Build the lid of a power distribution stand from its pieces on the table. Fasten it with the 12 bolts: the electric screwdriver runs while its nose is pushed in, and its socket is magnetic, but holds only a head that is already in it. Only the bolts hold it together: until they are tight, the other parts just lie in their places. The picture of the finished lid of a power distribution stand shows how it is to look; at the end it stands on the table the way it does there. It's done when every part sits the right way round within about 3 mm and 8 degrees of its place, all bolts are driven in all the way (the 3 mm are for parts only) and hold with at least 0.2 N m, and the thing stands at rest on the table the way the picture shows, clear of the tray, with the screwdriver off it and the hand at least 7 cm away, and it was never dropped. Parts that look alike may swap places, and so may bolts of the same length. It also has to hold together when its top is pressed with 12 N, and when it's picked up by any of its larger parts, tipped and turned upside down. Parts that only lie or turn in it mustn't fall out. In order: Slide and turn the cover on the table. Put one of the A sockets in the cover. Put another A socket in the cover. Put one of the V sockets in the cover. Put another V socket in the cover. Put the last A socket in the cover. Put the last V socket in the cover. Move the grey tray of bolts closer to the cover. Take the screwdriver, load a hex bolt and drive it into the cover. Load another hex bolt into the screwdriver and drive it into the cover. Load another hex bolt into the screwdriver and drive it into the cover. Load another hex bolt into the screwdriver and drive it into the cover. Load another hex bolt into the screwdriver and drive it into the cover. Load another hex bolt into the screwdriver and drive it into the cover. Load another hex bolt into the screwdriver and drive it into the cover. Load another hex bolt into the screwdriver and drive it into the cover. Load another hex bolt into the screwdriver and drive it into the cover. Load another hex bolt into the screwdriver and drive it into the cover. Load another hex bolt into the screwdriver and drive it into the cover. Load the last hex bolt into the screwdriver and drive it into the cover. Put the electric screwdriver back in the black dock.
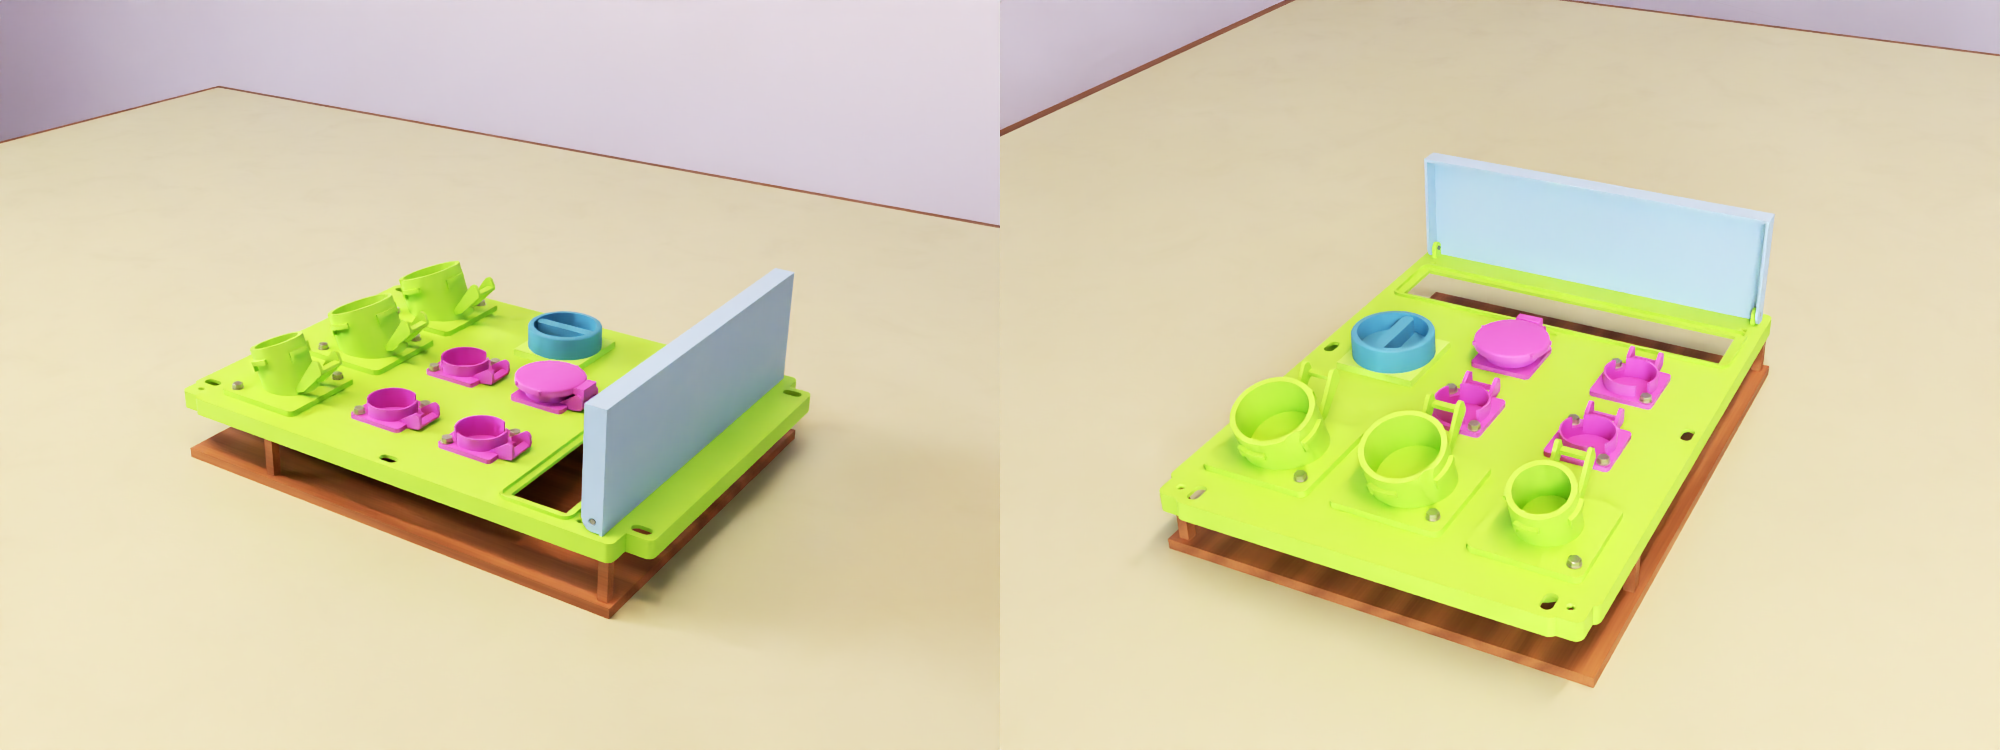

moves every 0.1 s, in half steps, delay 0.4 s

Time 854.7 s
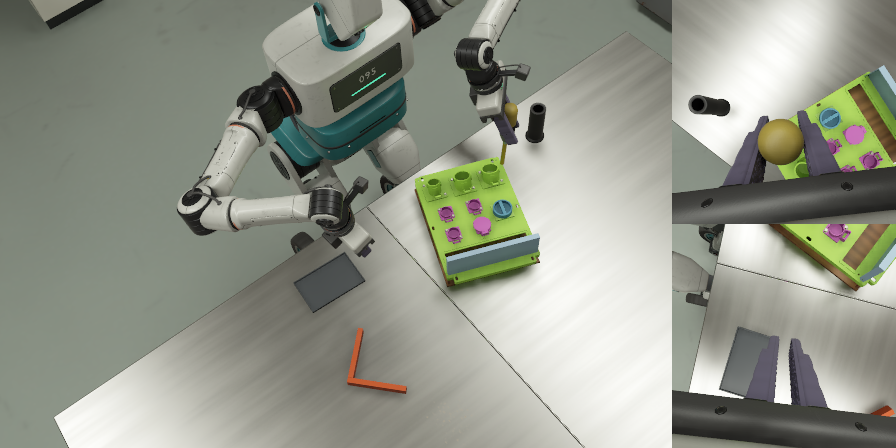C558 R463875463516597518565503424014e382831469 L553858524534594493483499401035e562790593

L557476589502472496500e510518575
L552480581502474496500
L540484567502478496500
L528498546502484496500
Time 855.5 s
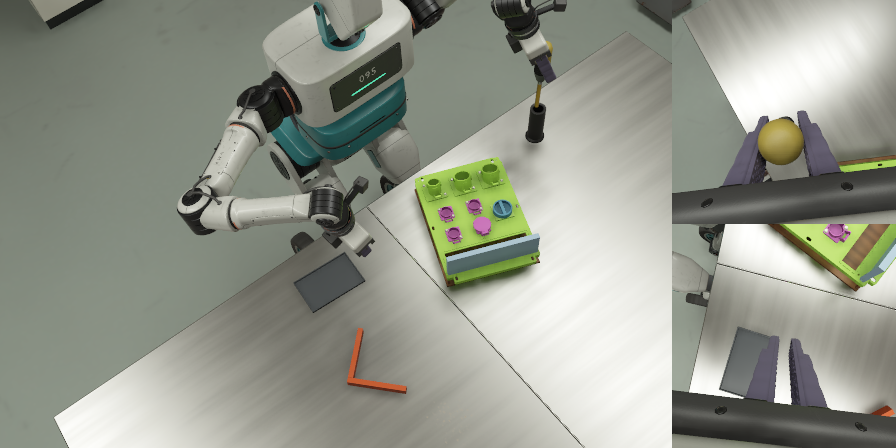C558 R463874463516597518565503424014e382831469 L576851560537593508522500402035e570798625

hold
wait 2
L500498500
hold
hold
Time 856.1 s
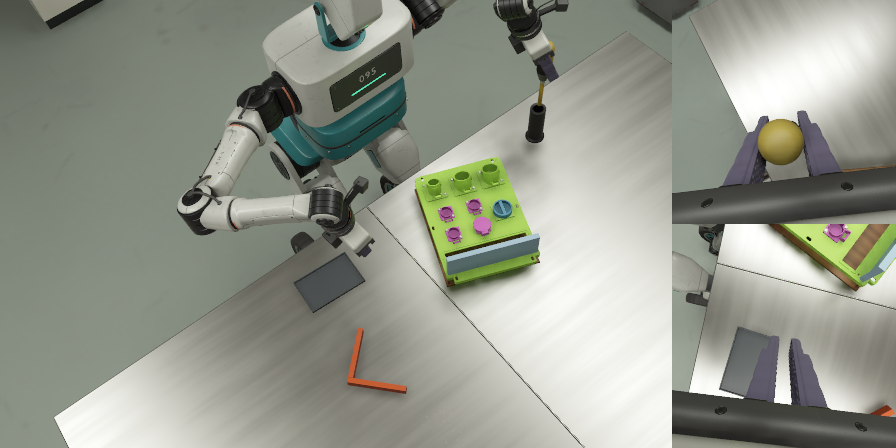C558 R463874463516597518565503424014e382831469 L577854561537592509524500403035e571800627

L500504500
L497518499
L497534499
L496544498e506508501
L497550499
L496558501
L496564501
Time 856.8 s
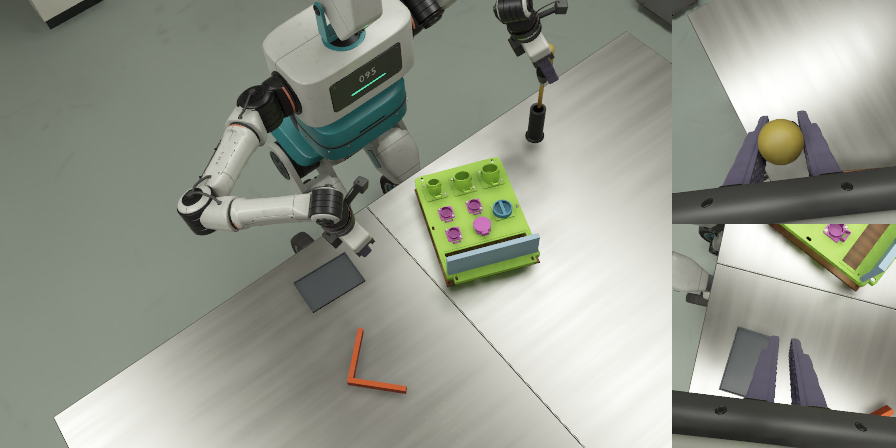C558 R463874463516597518565503424014e382831469 L577857561537592509524500403035e571801627

L498566501
L498560501
L497546499
L499530498e509522496
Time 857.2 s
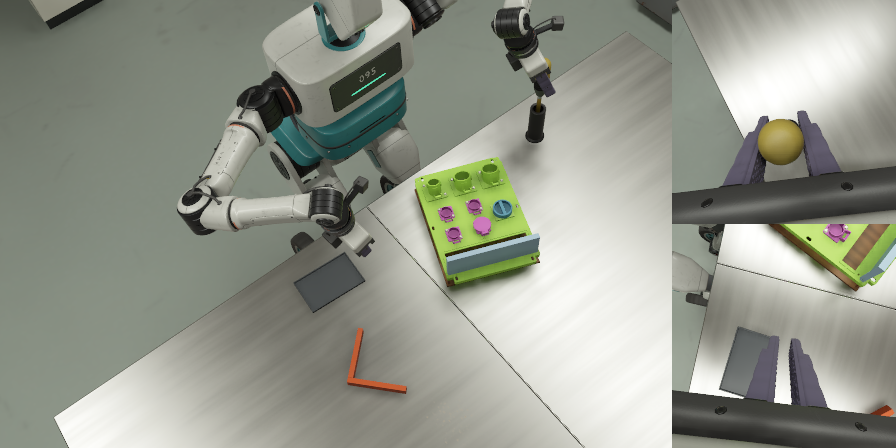C558 R463874463516597518565503424014e382831469 L577869561537592510524500403035e573804627

L500520500
L500512500
L499504498498500501500
hold
